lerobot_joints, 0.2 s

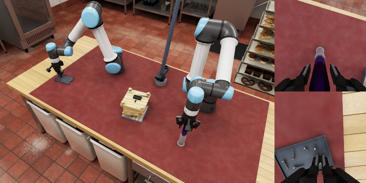R joints -61 17 122 140 89 -55, 413 -772 32, 1 0 -100, -11 -99 0, 7. L joints -13 -9 125 116 90 2, 467 381 174, 1 0 -100, 26 -97 0, 50. Camera 1221 484 1143, -62 -36 -70, -52 86 2
{"right_j1.pos": -61.2, "right_j2.pos": 17.2, "right_j3.pos": 122.4, "right_j4.pos": 140.2, "right_j5.pos": 89.3, "right_j6.pos": -54.7, "right_grip.pos": 8, "left_j1.pos": -13.4, "left_j2.pos": -9.1, "left_j3.pos": 124.6, "left_j4.pos": 115.5, "left_j5.pos": 89.9, "left_j6.pos": 1.7, "left_grip.pos": 59}

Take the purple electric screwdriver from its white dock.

{"right_j1.pos": -61.3, "right_j2.pos": 17.5, "right_j3.pos": 122.6, "right_j4.pos": 140.6, "right_j5.pos": 89.4, "right_j6.pos": -54.8, "right_grip.pos": 10, "left_j1.pos": -13.4, "left_j2.pos": -9.1, "left_j3.pos": 124.6, "left_j4.pos": 115.5, "left_j5.pos": 90.0, "left_j6.pos": 1.7, "left_grip.pos": 59}
